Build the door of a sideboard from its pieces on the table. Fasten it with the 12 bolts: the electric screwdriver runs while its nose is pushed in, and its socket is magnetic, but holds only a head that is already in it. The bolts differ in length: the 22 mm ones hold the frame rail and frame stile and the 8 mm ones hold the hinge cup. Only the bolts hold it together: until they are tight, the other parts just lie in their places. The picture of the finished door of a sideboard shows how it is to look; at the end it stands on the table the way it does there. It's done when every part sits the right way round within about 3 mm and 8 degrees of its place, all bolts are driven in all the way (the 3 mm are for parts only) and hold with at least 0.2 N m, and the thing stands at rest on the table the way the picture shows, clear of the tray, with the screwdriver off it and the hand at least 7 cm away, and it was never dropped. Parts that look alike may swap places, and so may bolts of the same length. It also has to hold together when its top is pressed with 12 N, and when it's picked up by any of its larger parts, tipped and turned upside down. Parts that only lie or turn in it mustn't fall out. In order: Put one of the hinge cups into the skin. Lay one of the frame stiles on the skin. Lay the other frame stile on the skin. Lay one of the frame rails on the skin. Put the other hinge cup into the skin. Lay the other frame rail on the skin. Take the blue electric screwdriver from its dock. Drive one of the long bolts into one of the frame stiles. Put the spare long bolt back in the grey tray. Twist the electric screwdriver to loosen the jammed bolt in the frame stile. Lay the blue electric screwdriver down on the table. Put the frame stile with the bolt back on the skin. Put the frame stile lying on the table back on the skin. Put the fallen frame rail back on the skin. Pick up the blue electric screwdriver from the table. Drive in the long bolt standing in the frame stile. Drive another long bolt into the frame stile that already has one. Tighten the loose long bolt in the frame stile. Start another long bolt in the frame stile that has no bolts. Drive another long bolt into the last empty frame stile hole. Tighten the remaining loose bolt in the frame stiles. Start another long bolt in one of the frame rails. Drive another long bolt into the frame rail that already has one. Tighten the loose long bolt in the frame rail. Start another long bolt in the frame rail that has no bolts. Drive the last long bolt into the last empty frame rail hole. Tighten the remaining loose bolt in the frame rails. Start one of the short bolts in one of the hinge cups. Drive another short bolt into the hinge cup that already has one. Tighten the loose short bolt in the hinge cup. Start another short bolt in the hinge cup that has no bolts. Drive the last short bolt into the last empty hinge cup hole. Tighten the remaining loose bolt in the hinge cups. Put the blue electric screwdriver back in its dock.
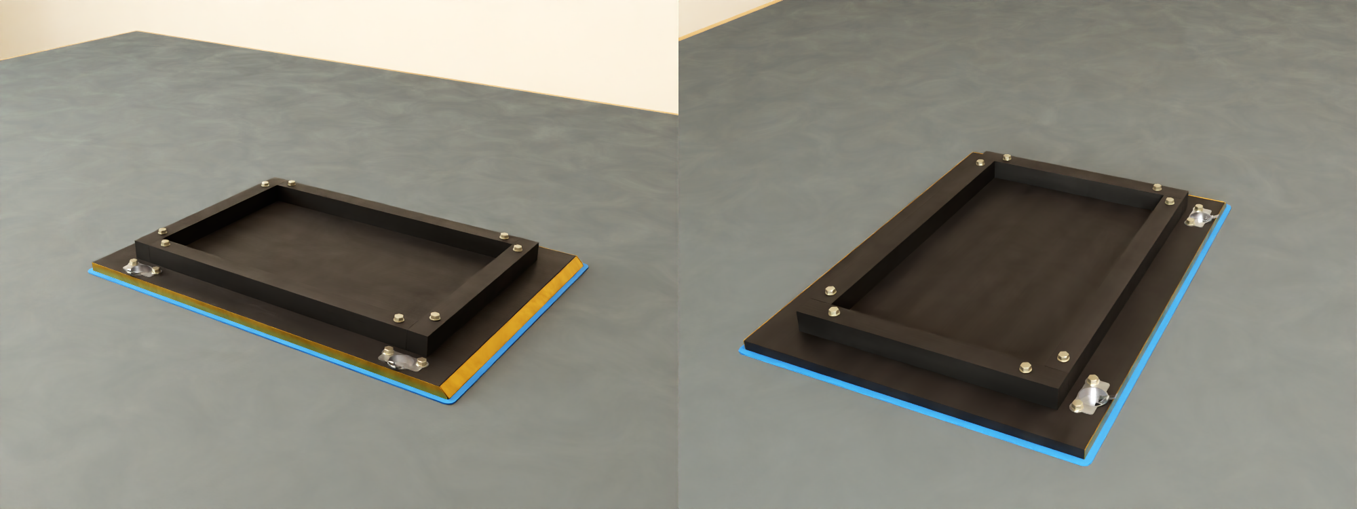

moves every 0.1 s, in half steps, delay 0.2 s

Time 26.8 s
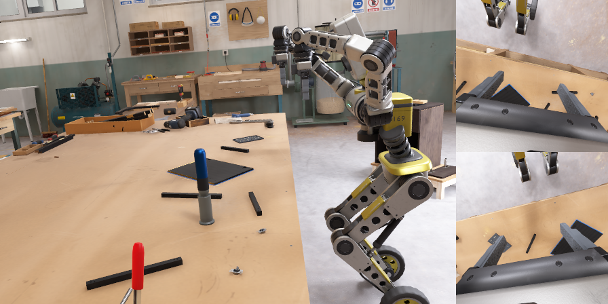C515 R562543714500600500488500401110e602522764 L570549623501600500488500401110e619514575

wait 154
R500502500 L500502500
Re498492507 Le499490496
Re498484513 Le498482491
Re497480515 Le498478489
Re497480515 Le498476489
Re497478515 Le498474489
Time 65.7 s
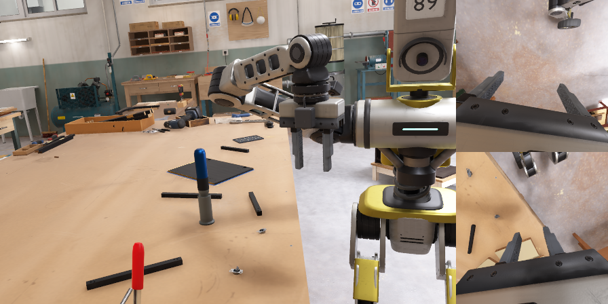C515 R535558436500600499585500447045e500520495 L680597397500600501561499579110e733563441

R415548536500518500500e476540563
R415548536500518500500
R418548537500518500500
R418552537501520502500
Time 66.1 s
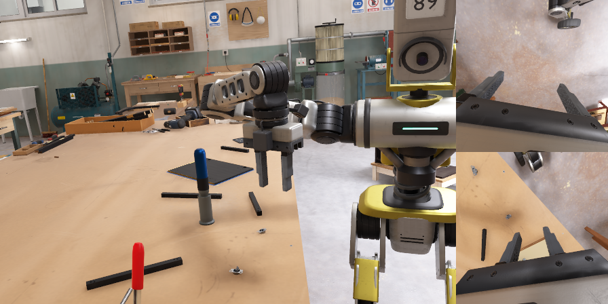C515 R520567443500600500578500437045e493530508 L680597397500600501561499579110e733562441

R418550534501520502500
R418550534500518500500
R418550537500518500500
R418550539500518500500
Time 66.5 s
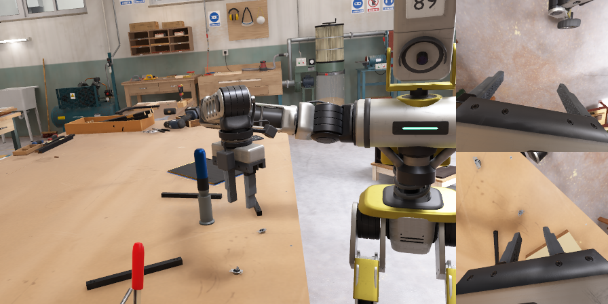C515 R500579452500600500567500426045e490539520 L680597397500600501561499579110e733562441

R419550538501518502500
R419550538501518502500
R418550537498518501500
R418552537498518501500
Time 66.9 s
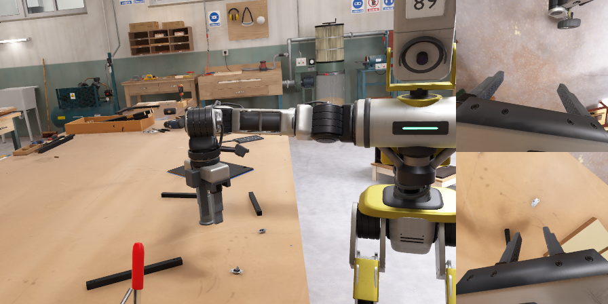C515 R483590460500600501557500418045e491546529 L680597397500600501561499579110e733562441

R417550535501518502500
R417548535501518502500
R424542531498518501500
R436536527498514501500
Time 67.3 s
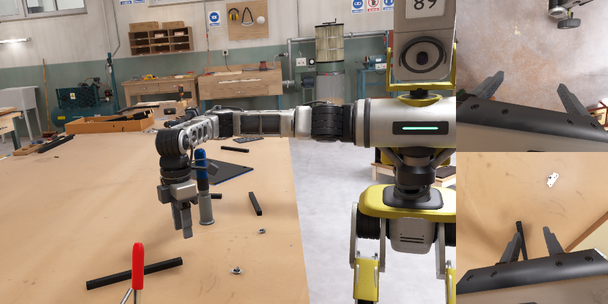C515 R465601467500600501545500411045e491549534 L680597397500600501561499579110e733562441

R456526517500510500500
R477516510501506502500
R490506504
hold
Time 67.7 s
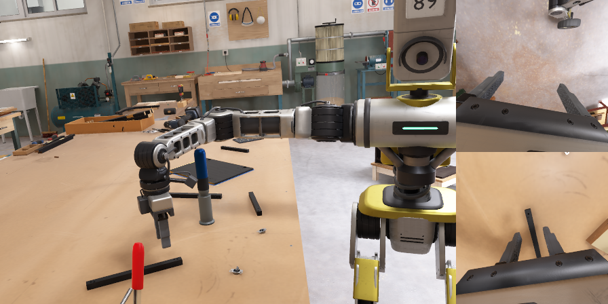C515 R453608472501600500536500407045e491550533 L680597397500600501561499579110e733562441

hold
hold
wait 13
R495502497
R485508495
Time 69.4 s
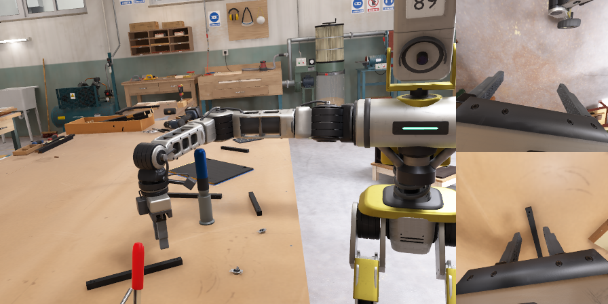C515 R452608473500600500536501407045e491550533 L680597397500600501561499579110e733562441

R470518489
R456526483
R448530479
R445534479e494492431
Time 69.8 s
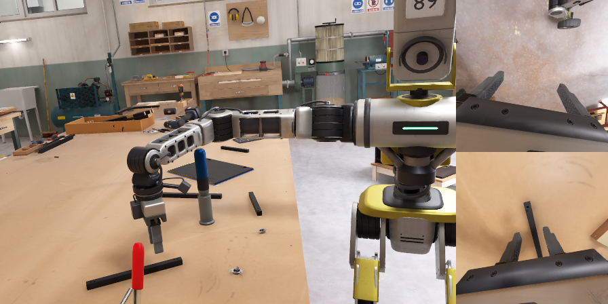C515 R449610472500600500536500407045e491550530 L680597397500600501561499579110e733562441

R452534481
R466532485498500501500
R482530492
R492528497
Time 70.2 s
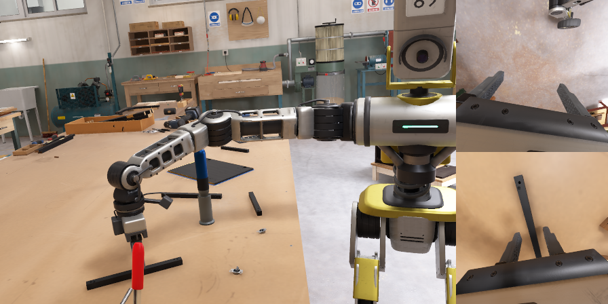C515 R437618467500600501536500407045e489549516 L680597397500600501561499579110e733562442

R497522500
R500516500
R500508500
hold
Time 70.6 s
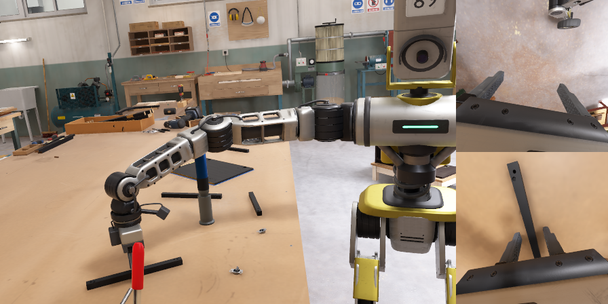C515 R436623466500600500536500407045e489551512 L680597397500600501561499579110e733562442

R500500500
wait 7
R500500500500500500460
R500500500500500500460
R500500500500500500463
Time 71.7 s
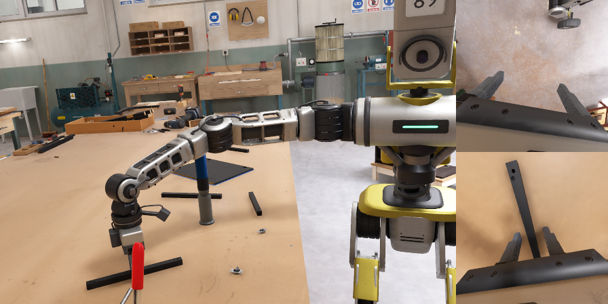C515 R436624466500600500536500407045e489552511 L680597397500600501561499579110e733562442

hold
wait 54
R500494500
R500484500
R500462500
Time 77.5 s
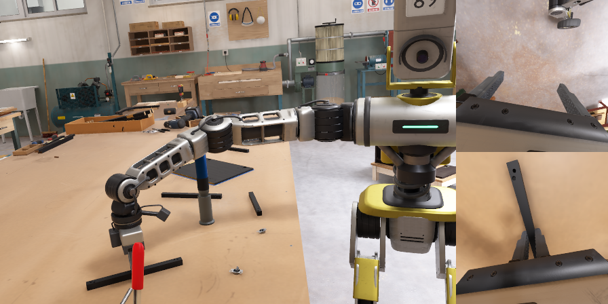C515 R436624466500600500536500407014e489552511 L680597397500600501561499579110e733562442

R503440500
R511428501500498500500
R524424500502494499500
R544426502502488499500
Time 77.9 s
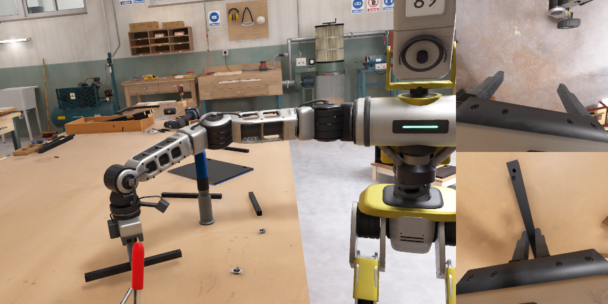C515 R436616466500600500536500407014e489549514 L680597397500600501561499579110e733562442

R565432502500482500500
R578436501500480500500
R582436500502478499500
R584436499500478497500
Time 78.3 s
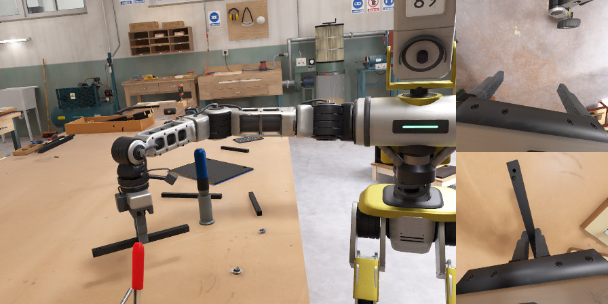C515 R445601466499600500544500410014e490546523 L680597397500600501561499579110e733562442

R582434500500478497500
R584434502500478497500
R588436503502478499500
R588438503502478499500
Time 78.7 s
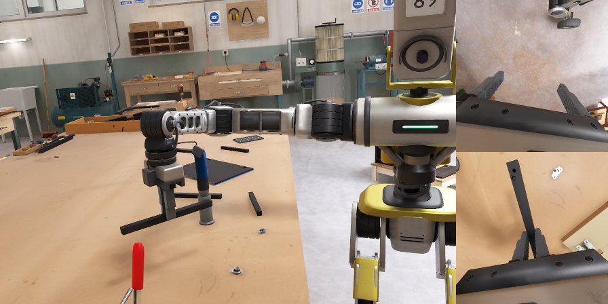C515 R462587466499600500557500418014e491546531 L680597397500600501561499579110e733562442

R582440503500478497500
R575446501500478497500
R567452498502482499500
R561454497502484499500e501470492
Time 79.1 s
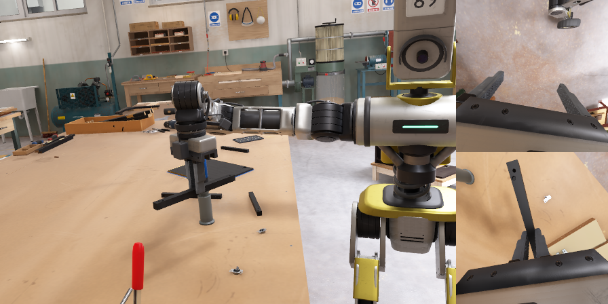C515 R478575467499600500568501427014e491546533 L680597397500600501561499579110e733562442

R561452497500484497500e505456496
R564452500500482497500e507452499
R555458503502486499500
R537468503500492500500
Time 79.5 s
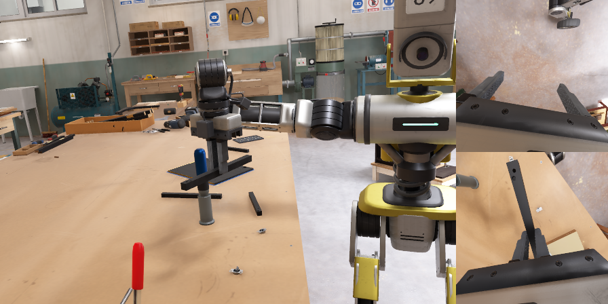C515 R491564467499600500577501436014e491540532 L680597397500600501561499579110e733561442

R517488501499496498500
hold
hold
hold
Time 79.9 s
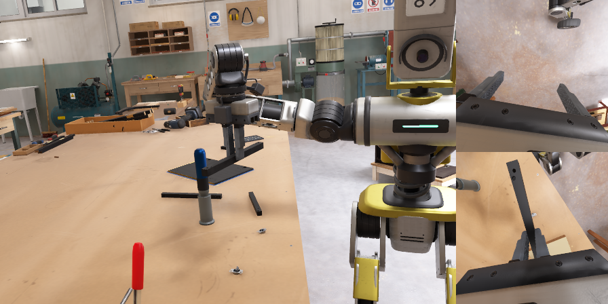C515 R501557468500600500582500443014e492535531 L680597397500600501561499579110e733561442

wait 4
B500500502
R503500492500498500500 L507500505500498500500e501514507 B500500513
R509500474501492502500 L525500513500494500500e499550517 B500500531
R518498453501488502500e507458468 L544502526500488500500 B500500548
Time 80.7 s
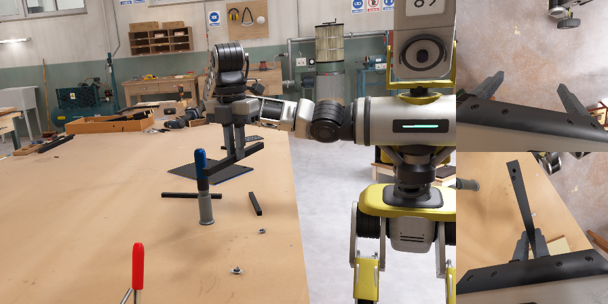C515 R501557467500600500583500444014e492535531 L680597398500600501561499579110e733561442

R524498445500488500500 L550502531500486500500e504552547 B500500559
R523498456500490500500 L535534552517494496500e511512546 B500500560
R514502477500494500500 L511544549522502494500 B500500554
R500500500 L499500498500500500500 B500500541
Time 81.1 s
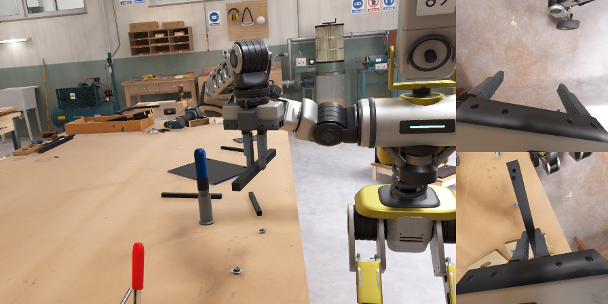C515 R513557441500600501593500464014e492528509 L703598414500600501542499591110e739573463

R483498526497506500500 L491456453482500500500e499486472 B500500522
R469500543499512498500 L471468445486508499500e503464455 B498500506
R466502546499514498500 L461492455496512498500e509440455 B491500499
R475502538500510500500 L469502471500510500500 B482500499
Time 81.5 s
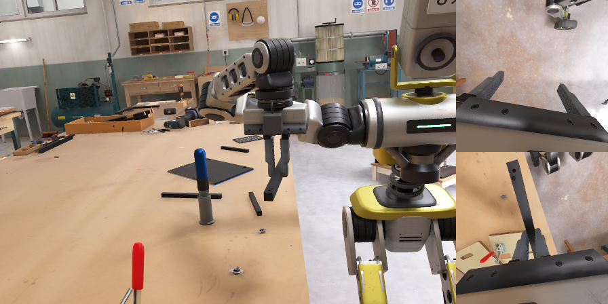C515 R520557433499600500596500472014e493527493 L711597421500600501534499594110e744572479

R488496523 L484498488e503466485 B473500500
R497496508501502502500 B465500500
R498500504 L496502498 B458500500
B451500500
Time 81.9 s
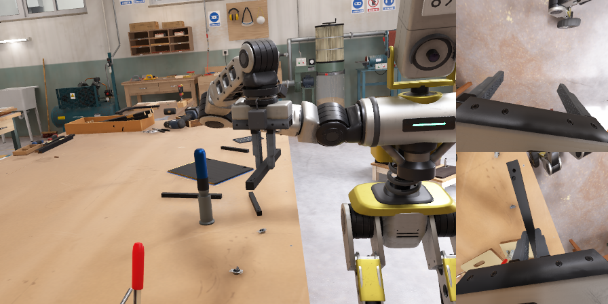C515 R516557448500600500594500466014e491534506 L706597424501600501539499592110e747561479

B444500501
R502498499 B439500501
R500498500 L500498500 B435500500
R500500500 B432500500
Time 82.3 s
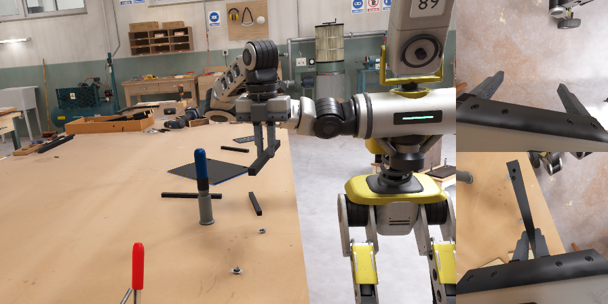C515 R518557469500600500594501466014e494534526 L709597446500600501539499592110e749561499

B430500500
B428500500
B428500500
B430500500
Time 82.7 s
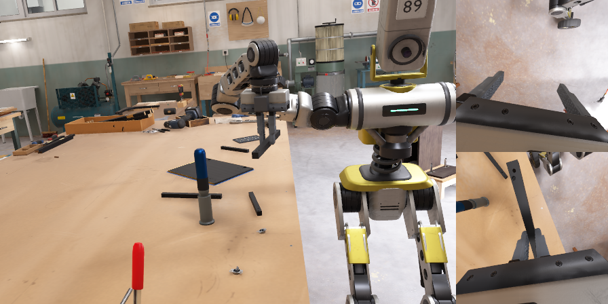C515 R522557498500600500594501466014e497534554 L712597475500600500539499592110e753561527

B433500500
B436500500
B440500501
B445500501
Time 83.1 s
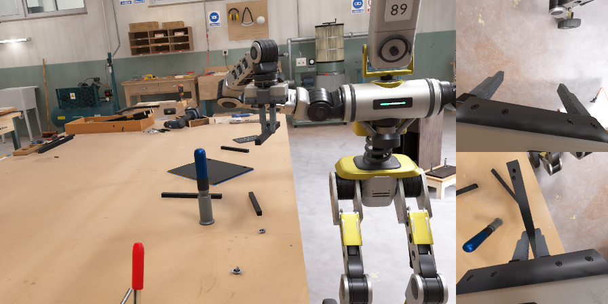C515 R526557528500600500594501466014e501534584 L716597504500600500539500592110e756561557

B452500500
B459500500
B467500500
B475500500
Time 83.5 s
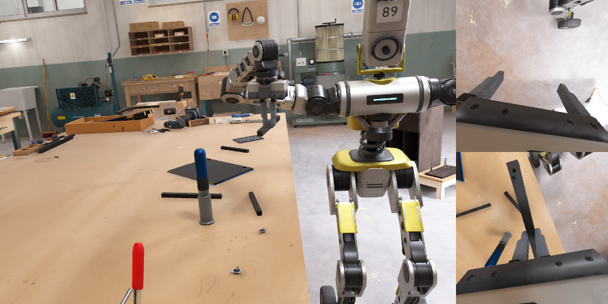C515 R529557550499600500594501466014e504534607 L719597527500600500539500592110e759561581

B484500500
B493500500
R499500498 L499502498 B498500497
R495500504500502500500 L495502494500502500500e498506491 B500500492
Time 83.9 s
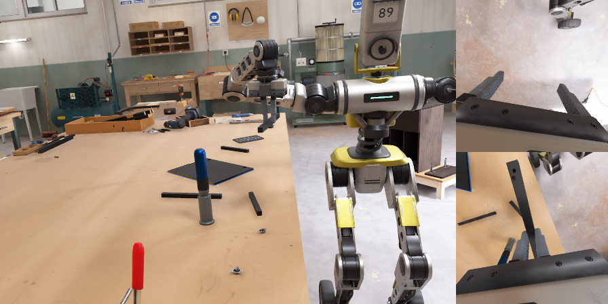C515 R530557560500600500594500466014e505534619 L720597536500600500539500592110e761561592

R492500512500504500500e500502516 L489500491500504500500 B500500485
R489500518499506498500e501496526 L485498486500506500500 B500500478
R489500520500506500500e499496527 L480500483500506500500e479546463 B500500471
R492504512500506500500 L477500483500506500500 B500500464
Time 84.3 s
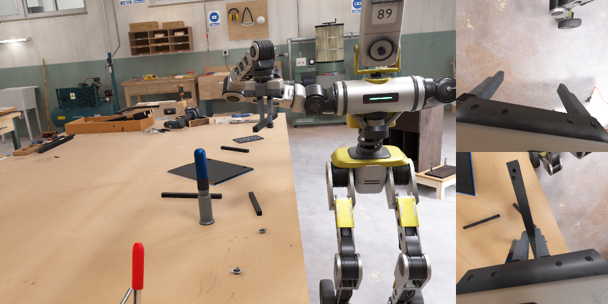C515 R527557564500600500592500461014e505535623 L716597532500600500544500590110e759563588

R494506502500506500500 L478502484502506499500 B500500458
R496506498502506499500 L480500486500506500500 B500500452
R496504501500506500500 L478500487500506500500e483510478 B499500446
R497504503500506500500 L478500490500506500500 B499500441
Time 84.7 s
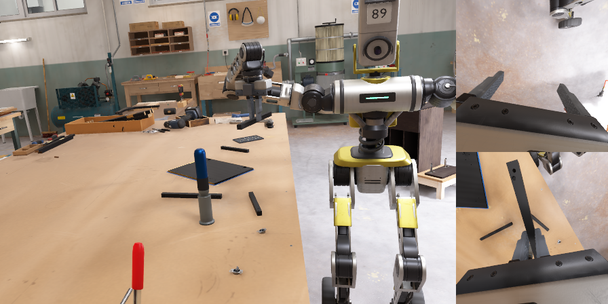C515 R520558577500600500586500450014e506535640 L702597522500600501556499583110e749571568

R498504501 L478500490500506500500e486498481 B500500436
R499504498500504500500 L483514499504504499500 B500500432
R497504500500504500500 L489528509510504496500 B500500427
R498504501500504500500 L493534517510504494500 B500500424
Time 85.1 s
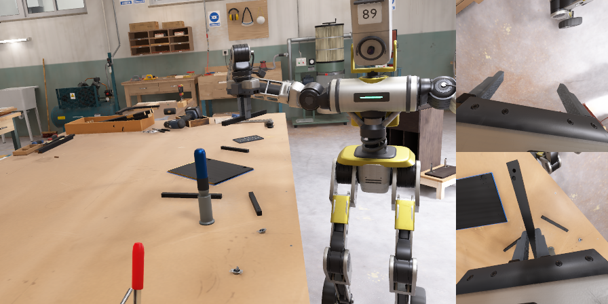C515 R513559598500600500574500433014e510536662 L678597510501600501572499569110e733573545

R498502501500504500500 L492522509506502498500 B500500421
R500502500500504500500 L491510502 B500500418
R501502502 L494504500501500502500 B500500416
R500502500500502500500 L494504500501500502500 B500500415
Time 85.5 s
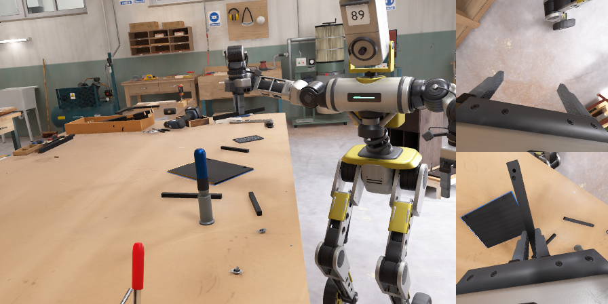C515 R509560630500600500551500414014e521537689 L646603505505600506588493547110e710575525

L494502500501500502500 B500500414
R498500501 B500500413
R500500503500502500500 L498500501 B500500413
R500500500 B500500415
